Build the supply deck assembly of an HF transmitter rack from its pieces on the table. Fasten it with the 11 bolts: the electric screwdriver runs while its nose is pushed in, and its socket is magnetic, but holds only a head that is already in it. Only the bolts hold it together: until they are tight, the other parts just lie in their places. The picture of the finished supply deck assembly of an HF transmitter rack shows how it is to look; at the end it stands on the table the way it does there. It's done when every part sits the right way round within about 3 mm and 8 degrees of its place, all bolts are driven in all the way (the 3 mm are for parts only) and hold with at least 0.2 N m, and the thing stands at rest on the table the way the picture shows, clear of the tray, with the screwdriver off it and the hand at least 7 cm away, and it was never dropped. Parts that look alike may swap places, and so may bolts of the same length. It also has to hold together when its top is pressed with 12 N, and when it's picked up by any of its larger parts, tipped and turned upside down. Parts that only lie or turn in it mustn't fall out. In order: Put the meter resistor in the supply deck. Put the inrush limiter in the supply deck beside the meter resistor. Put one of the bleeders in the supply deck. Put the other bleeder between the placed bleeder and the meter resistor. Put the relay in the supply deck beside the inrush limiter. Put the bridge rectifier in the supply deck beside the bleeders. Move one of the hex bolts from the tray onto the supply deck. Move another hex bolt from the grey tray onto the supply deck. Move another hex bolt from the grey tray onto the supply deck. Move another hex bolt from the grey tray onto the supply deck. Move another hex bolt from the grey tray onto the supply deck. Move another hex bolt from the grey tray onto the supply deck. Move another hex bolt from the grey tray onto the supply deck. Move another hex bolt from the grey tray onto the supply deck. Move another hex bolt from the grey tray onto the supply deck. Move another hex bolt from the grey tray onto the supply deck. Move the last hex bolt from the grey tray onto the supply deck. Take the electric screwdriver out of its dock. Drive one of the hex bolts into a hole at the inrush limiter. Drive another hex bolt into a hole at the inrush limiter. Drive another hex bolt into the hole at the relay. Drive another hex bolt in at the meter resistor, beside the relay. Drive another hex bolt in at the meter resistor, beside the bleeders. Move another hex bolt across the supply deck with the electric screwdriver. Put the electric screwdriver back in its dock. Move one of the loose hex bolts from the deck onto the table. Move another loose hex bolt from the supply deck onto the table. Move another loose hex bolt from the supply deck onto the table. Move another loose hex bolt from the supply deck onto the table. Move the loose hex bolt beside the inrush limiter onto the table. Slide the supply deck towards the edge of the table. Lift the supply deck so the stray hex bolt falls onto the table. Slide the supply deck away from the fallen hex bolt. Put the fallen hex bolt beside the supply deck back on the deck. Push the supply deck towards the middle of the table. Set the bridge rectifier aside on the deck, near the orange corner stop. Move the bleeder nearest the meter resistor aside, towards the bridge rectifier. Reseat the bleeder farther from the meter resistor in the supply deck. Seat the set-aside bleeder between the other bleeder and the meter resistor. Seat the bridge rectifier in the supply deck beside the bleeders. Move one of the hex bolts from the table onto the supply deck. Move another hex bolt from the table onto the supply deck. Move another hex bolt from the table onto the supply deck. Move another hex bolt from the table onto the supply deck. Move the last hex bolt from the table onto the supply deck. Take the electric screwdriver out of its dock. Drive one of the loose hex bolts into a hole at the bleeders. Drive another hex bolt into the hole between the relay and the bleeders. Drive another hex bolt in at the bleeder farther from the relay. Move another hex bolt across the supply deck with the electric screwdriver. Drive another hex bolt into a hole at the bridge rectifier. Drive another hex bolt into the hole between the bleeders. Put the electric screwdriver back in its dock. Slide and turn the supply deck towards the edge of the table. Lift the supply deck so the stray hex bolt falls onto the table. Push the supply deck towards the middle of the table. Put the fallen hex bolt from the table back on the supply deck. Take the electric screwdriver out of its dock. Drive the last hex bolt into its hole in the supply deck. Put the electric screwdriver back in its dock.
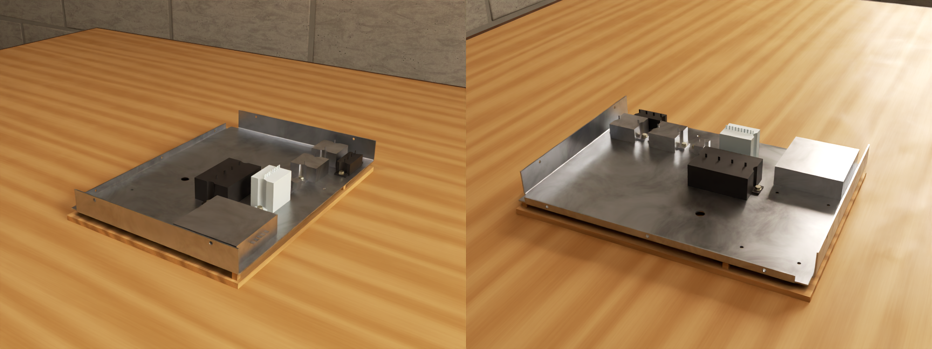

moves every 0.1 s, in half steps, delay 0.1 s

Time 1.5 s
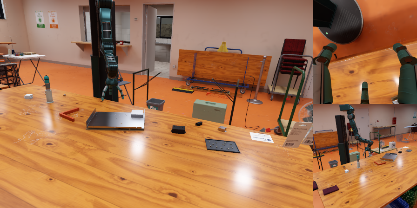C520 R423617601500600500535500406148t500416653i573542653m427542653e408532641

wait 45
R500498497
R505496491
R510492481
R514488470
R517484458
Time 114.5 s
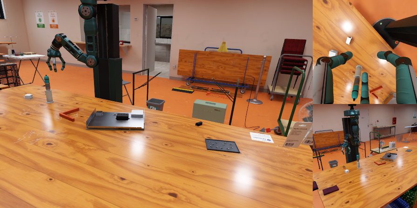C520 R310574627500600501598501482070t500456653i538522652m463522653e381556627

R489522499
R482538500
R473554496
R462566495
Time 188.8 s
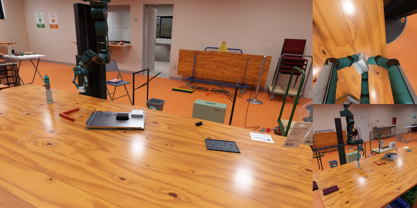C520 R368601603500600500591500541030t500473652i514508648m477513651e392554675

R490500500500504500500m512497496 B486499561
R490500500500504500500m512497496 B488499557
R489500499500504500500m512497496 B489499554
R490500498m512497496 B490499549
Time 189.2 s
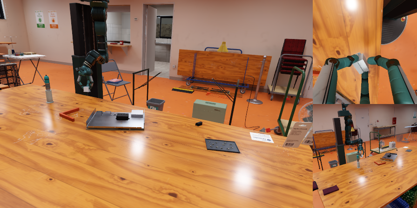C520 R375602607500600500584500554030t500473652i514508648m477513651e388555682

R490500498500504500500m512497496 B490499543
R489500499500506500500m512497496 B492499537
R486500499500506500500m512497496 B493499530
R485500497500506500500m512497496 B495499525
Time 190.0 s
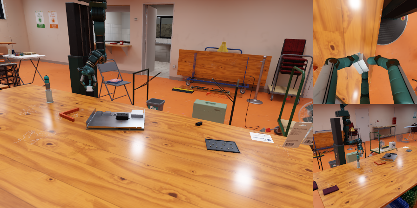C520 R378601610499600500577501564030t500473652i514508648m477513651e383555686

R490500498500504500500m512497496 B513499501
R495500497m512497496 B526499502
R505500496m512497496 B538500507
R512502498501498502500m512497496 B548500511
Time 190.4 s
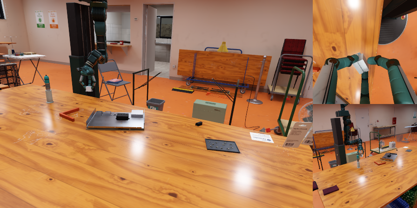C520 R379601608500600500580500560030t500473652i514508648m477513651e388555683

R513502500m512497496 B556500510
R506500501m512497496 B563501509
Rm512497496 B567501509
R500500500m512498496 B567501507
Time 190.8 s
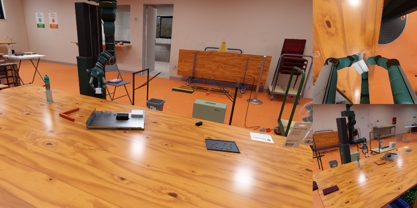C520 R402602598499600500579500562030t500473652i514508648m477513651e409555674

Rm512498496 B566501506
Rm512498496 B562502506
R497498503m512498496 B556502506
Rm512498496 B547502503
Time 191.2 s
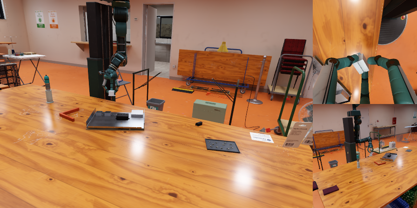C520 R428602587499600500578501563030t500473652i514508648m477513651e434555663

R493498504499502498500m512498496 B536501501
R491500502m512498496 B525501499
Rm512498496 B512501499
R493498501500502500500m512498496 B504501496
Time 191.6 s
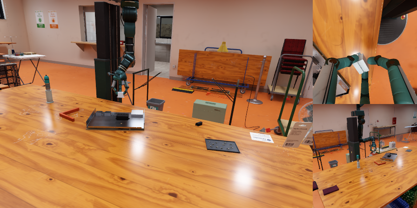C520 R443602581499600500578501563030t500473652i514508648m477513651e449555657

R488498502500504500500m512498496 B503501487
R484498500500506500500m512498496 B508501476
R483500496500508500500m513498496 B512501466
R485502494500508500500m513498496 B516501457
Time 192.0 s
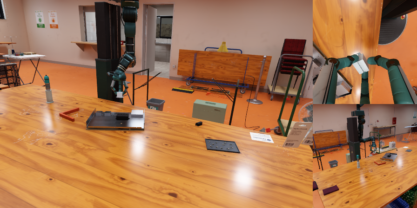C520 R440601580500600500581500558030t500473652i514508648m477513651e452555655

R482502497500508500500m513498496 B519500447
R478500502500508500500m512498496 B522500438
R477500504500508500500m513498496 B524500432
R481500503501508502500m513498496 B526499426
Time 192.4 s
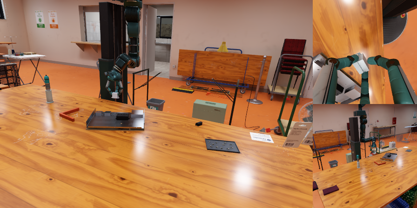C520 R433602576500600500591500541030t500473652i514508648m477513651e460555648

R486500502501508502500m513498496 B528499419
R488500502m513498496 B530499415
R490500503500504500500m513498496 B531498412
R491498502500504500500m513498496 B531498410
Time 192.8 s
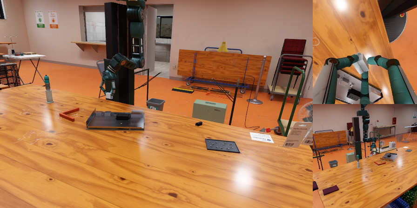C520 R424602573500600500599500516030t500473652i514508648m477513651e469555635

R493498504m513498496 B531498411
R497500500m513498496 B530498414
Rm513498496 B529498417
R502500496m513498495 B528498421
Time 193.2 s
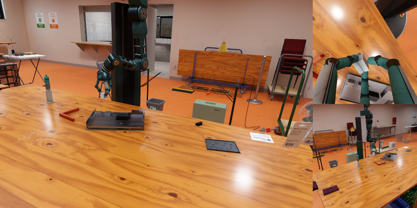C520 R416602572500600501599500489030t500473652i514508648m477513651e475555620

R505500493500496500500m513498495 B526498428
R506500492500494500500m513498496 B523498435
R508500491500494500500m512498496 B519499444
R511498488498494501500m512498496 B516499454
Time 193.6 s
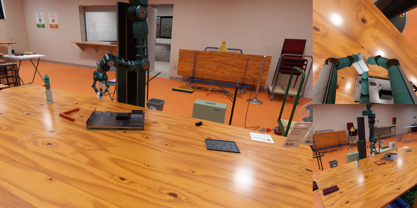C520 R411602570500600501596500471030t500473652i514508648m477513651e478555607

R514498486498492501500m512498496 B513499465
R513500484500490500500m513498496 B509499476
R514500483500490500500m513498496 B505499487
R516500482499490498500m513498496
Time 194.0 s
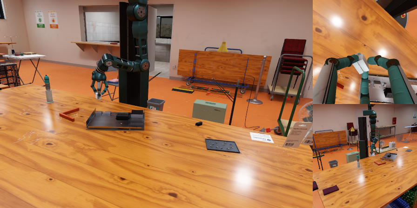C520 R409602568499600501594501466030t500473652i514508648m477513651e478555602

R514500486499490498500t499508497m513498495
R511500491m513498495
R508500494500496500500m513498496
Rm512498496
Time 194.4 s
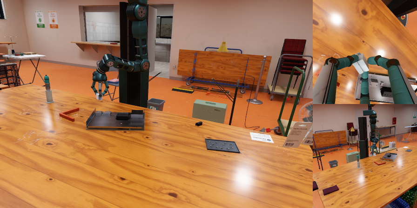C520 R412602565500600500596500472030t500473652i514508648m477513651e478555602

Rm512498496
Rm512498496
Rm512498496
Rm512498496
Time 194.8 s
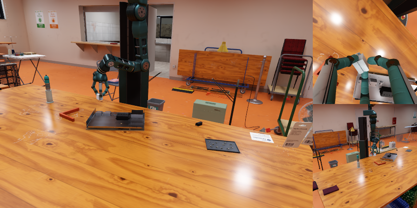C520 R412602564500600500596500473030t500473652i514508648m477513651e478555603

Rm512498496
Rm512498496 B500500500
Rm512498496
R503500497500498500500m512498496
R512498493500494500500m512498496
R527498483500486500500m512498496
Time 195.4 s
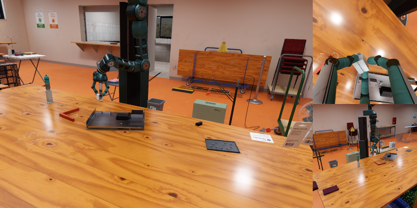C520 R413602564500600500596500474030t500473652i514508648m477513651e478555603

R544502469500478500500m512498496
R561504454500468500500m512498496
R578502443500460500500m512498496
R584498435499454498500m512498496
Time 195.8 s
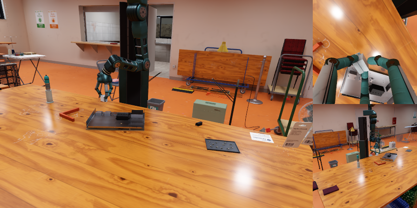C520 R423602556499600501600501492030t500473652i514508648m477513651e479554607

R584498432499452498500m512498496
R582500432499452498500m512498496
R581498435499452498500m512498496
R577496439499454496500m512498496
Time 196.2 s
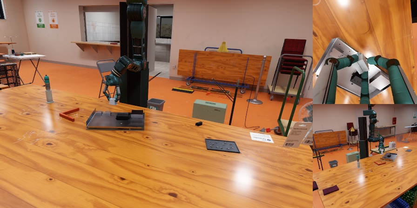C520 R441602542498600501596502526030t500473652i514508648m477513651e472554611

R565494446499460496500m512498496
R551496455499468498500m512498496
R535498471499478498500m512498496
R522502482499486498500m512498496
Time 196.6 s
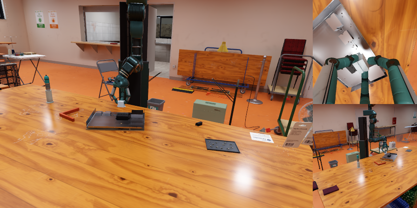C520 R453601532499600500586501551030t500473652i514508648m477513651e468555606

R509502492m512498496
Rm512498496
Rm512498496
Rm512498496
Rm512498496
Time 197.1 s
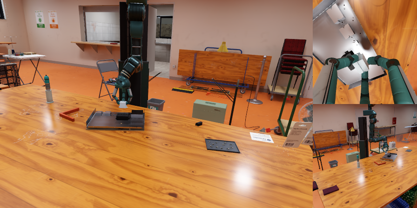C520 R455601530499600500584501554030t500473652i514508648m477513651e468555605

Rm512498496
Rm512498496
Rm512498496
Rm512498496
Rm512498496
Rm512498496
Rm512498496
Rm512498496
Rm512498496
Rm512498496
R500502500m512498496
R500506497503498500500m512498496
R500516497m512498496
R499526496504496502500m512498496
R497536500504494502500m512498496
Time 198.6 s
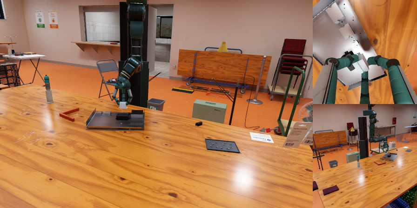C520 R455603530499600501583500555030t500473652i514508648m477513651e468555604

R497536500504494502500m512498496
R496534501504496502500m512498496
R497526500m512498496
R499518498m512498496
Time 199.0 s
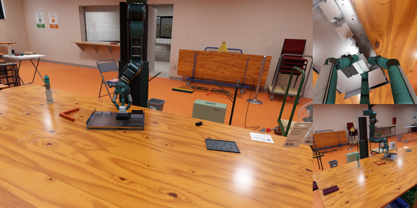C520 R454610530498600504581499558030t500473652i514508648m477513651e468555604

R500510500m512498496
Rm512498496
R501502502m512498496
Rm512498496
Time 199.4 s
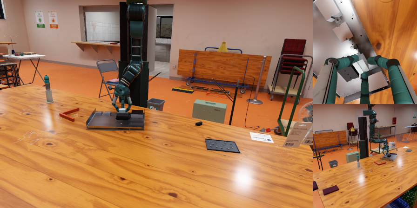C520 R454613530498600504581499558030t500473652i514508648m477513651e468555604

Rm512498496
Rm512498496
Rm512498496
Rm512498496
Rm512498496
Rm512498496
Rm512498496
R500502500m512498496
R500506500m512498496
R502508499m512498496
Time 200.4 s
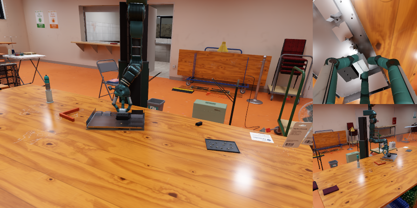C520 R454613530498600504581499558030t500473652i514508648m477513651e468555604

R503506497m512498496
R503502497m512498496
R504502499m512498496
R504502502m512498496
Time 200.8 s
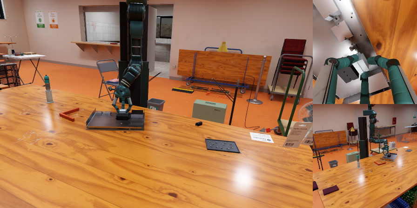C520 R455614529498600504581499558030t500473652i514508648m478513651e468555603

R503502503m512498496
R500502503m511498496
R497502503m511498496
R496502501m511498496
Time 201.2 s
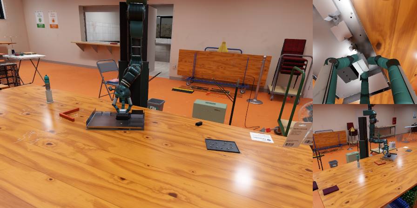C520 R455614530498600504581500558030t500472652i514508648m478513651e468555604

R496502498t499509497i498499499m512498496
R496502495m513497496
R498500494m513497496
R499502493m513497496
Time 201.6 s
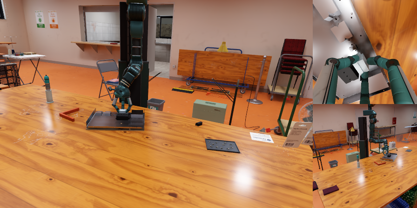C520 R454614530498600505581499559027t500475651i513507647m478513651e468555603

R502502493m513497496
R502502496m513497496
R502502499m512498496
R500504500m512498496
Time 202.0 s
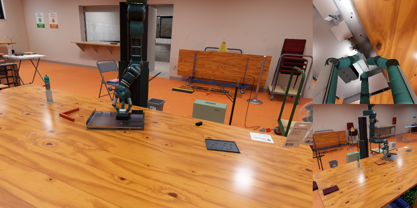C520 R454614530498600505581499559026t500474651i512507647m479512651e468555603

R498504501m512498496
Rm512498496
R499504498m513497496
Rm513497495
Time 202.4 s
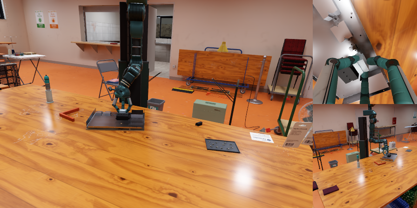C520 R454615530498600504581499559025t500476651i512507647m479512651e468555604

Rt500508497i499499500m510494496
hold
hold
Rt500508498
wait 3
Rt500507497m510495496
Rt500505498i501500500m507496497
Rt500502499m502499499
Rt500499500m499500500
Rt500499500i501501500m499501500
Rt500498500i502501500m498501500
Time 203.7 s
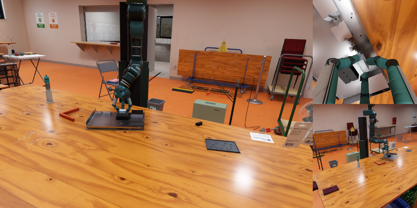C520 R454615530498600504581499559026t500475651i512507647m478513651e468555604

hold
Rt500498500i502501500m498501500
R500500500t500498500i502501500m498501500
R500500503t500498500i502501500m498501500
Rt500496500i509505503m497502500
R500498503t500496501i511506504m497502501
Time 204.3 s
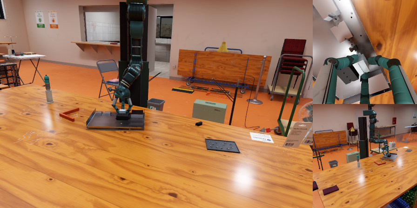C520 R454615530498600504581499558033t500472652i515509647m475514651e468555604

Ri510506504
Rt500498501i507504503
R500498500t500499500
R500492500
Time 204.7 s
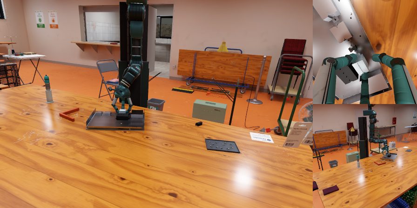C520 R454615530498600504581499558046t500468653i526515652m472516652e468555604

R503482500
R503472500
R502462499
R500460497
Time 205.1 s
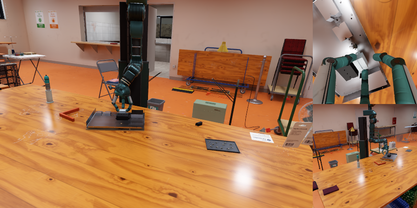C520 R455611530498600504581499558048t500467652i528516653m472516652e468555604

R500468497
R502478499
R500488500
hold
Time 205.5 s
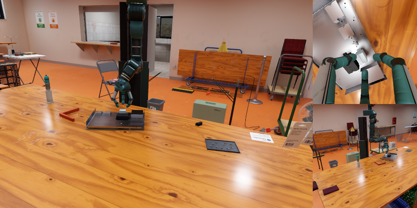C520 R455604530498600504581499558048t500467652i528516653m472516652e468555603

hold
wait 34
R502500499500498500500
R509500498500496500500
R519500497500492500500t500498500i502501500m498501500
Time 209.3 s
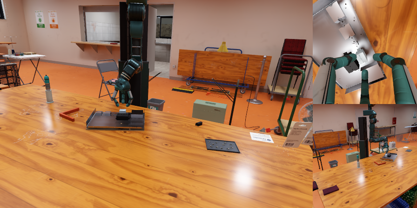C520 R455604530498600504581499559048t500467652i528516653m472516652e468555603

R540500495500484500500t500493500i507504500m493504500
R563502494500474500500t500490500i509505500m491505500
R586502494502466499500
R599502491500460497500
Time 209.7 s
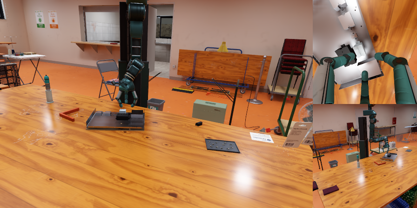C520 R463604529497600504574500568061t500461652i533519653m467519652e466555603

R608500489499458496500i502501500m498501500
R613500486499456496500
R615502485500456497500
R612506482500456497500
